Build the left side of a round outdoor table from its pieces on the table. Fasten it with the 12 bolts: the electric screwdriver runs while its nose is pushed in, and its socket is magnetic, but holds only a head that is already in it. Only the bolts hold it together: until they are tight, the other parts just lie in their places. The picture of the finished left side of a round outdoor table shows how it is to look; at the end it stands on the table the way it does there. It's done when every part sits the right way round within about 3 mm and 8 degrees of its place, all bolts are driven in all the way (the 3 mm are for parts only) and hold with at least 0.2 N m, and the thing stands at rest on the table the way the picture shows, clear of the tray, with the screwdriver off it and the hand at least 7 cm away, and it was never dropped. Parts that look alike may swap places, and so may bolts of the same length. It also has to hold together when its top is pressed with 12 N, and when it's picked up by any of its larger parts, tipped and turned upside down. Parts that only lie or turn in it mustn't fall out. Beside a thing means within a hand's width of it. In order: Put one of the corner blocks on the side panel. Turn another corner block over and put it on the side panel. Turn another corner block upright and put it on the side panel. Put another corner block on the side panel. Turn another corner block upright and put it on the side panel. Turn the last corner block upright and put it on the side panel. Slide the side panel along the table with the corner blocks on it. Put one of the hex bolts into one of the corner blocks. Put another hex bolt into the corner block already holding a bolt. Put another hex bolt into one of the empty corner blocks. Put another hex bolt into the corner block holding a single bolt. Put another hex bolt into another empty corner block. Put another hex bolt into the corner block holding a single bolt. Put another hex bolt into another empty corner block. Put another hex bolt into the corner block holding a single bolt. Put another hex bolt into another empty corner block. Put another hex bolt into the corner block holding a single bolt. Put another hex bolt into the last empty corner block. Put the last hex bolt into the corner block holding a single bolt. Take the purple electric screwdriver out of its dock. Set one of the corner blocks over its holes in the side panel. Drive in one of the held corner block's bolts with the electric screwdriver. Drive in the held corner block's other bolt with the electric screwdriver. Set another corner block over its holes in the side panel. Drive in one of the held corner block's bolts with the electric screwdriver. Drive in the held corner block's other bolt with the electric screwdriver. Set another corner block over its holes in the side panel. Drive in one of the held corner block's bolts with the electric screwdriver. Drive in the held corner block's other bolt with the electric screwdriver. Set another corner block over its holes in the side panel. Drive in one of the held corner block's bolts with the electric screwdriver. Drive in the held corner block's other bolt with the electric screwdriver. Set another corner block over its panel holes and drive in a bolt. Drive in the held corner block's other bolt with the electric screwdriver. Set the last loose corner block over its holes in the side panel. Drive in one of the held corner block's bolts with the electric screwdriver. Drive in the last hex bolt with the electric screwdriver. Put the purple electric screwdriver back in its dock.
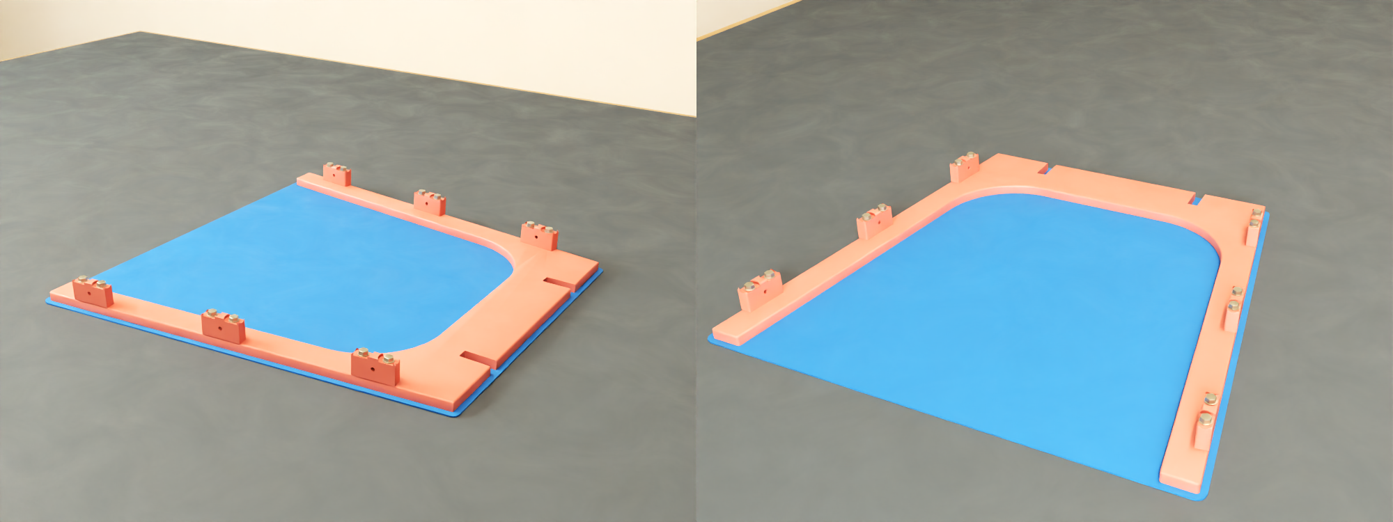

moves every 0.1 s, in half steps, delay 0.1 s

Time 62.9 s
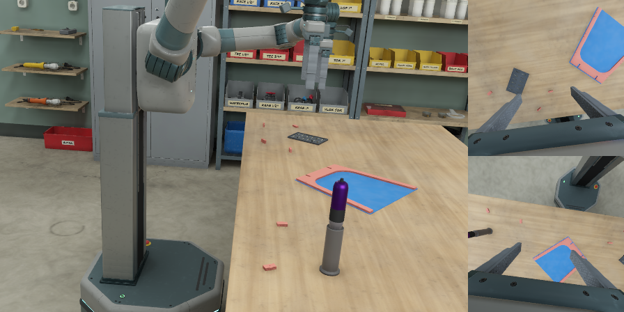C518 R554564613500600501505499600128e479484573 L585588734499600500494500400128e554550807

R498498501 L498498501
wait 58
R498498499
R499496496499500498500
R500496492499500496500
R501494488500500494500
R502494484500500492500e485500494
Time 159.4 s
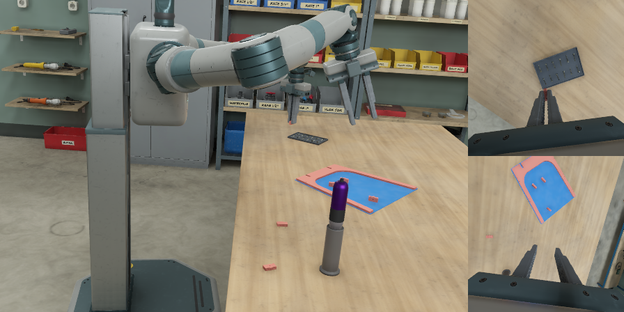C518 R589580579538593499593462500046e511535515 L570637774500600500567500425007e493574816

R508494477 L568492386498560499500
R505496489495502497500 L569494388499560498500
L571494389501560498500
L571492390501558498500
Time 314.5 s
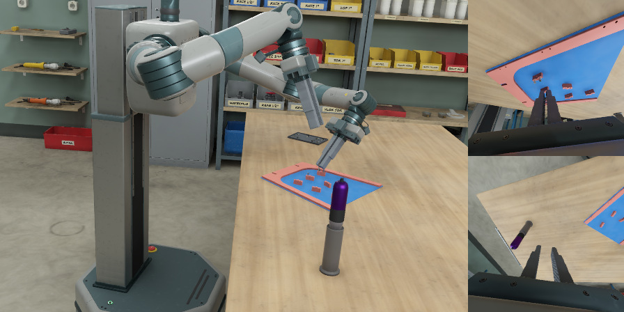C518 R553579554536590478541506591027e462545524 L580643660447578466560506420006e565595751

hold
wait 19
L494498498
L487498494
L480500489502500501500
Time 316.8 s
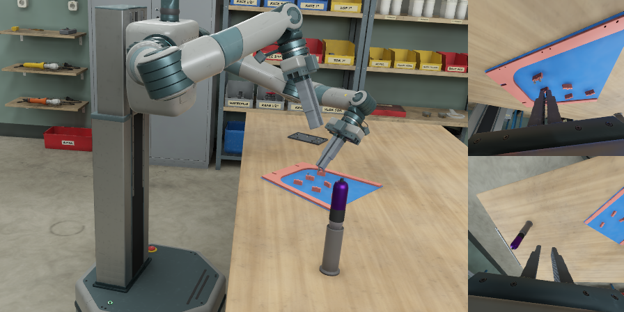C518 R553579554536591478541506591027e462545524 L579643659447578466560506420006e564595751

L474500487503500503500
L476502488
L484504491
L491508495
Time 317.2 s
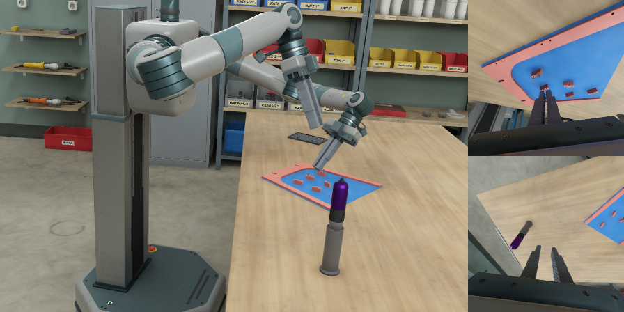C518 R553579554536591478541506591027e462545524 L576644657446578467560508420006e564596750

L494510498
L494512500
L494514498
L494512498
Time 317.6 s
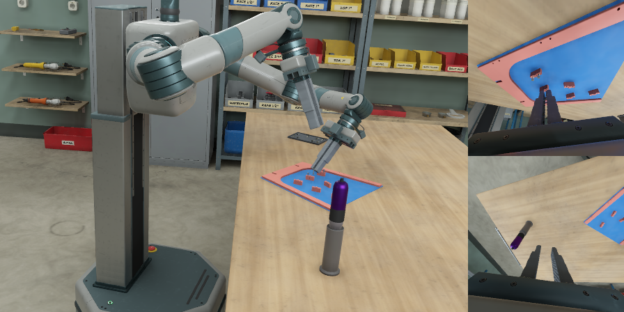C518 R553579554536591478541506591027e462545524 L575646656446577467560508420006e564597750

L496510501
L498506501
hold
hold
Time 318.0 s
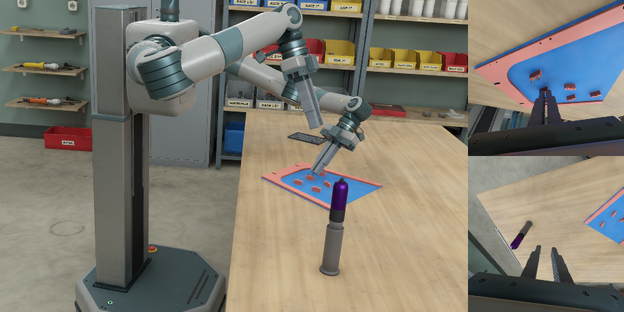C518 R553579554536591478541506591027e462545524 L574648656446577467560508420006e563598749

hold
hold
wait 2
L499500502
L499502502
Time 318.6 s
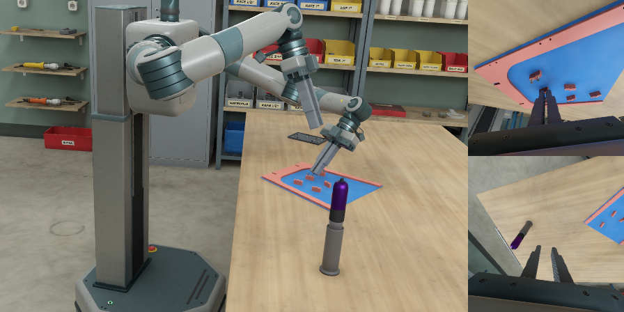C518 R553579554536591478541506591027e462545524 L574648656446577467560508420006e563598749

L499504502
L499504502
hold
L497500503500500500514
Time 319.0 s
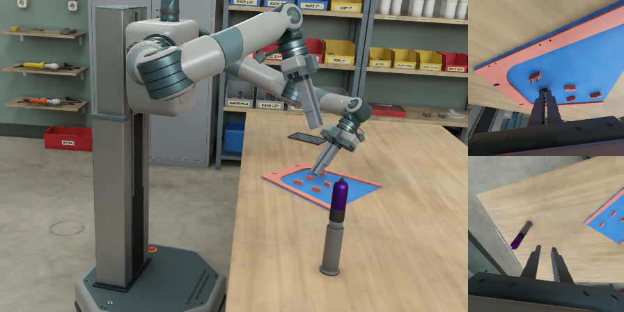C518 R553579554536591478541506591027e462545524 L575649656446577467560508420006e563598749

L497500503500500500506
hold
L499498502
hold
